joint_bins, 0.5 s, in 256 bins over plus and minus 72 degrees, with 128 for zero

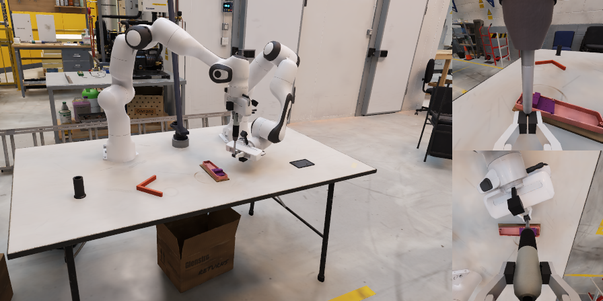R joints 52 13 -2 109 1 58 -41, 454 107 286, 0 0 -100, 100 0 0, 30. L joints -36 38 42 147 111 61 -6, 451 114 93, 34 -93 -9, -94 -34 0, 2. Camera 1811 -700 746, -81 45 -37, 47 88 5

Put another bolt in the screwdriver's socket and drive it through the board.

128 128 128 127 128 129 128 65 128 130 127 128 127 130 126 0
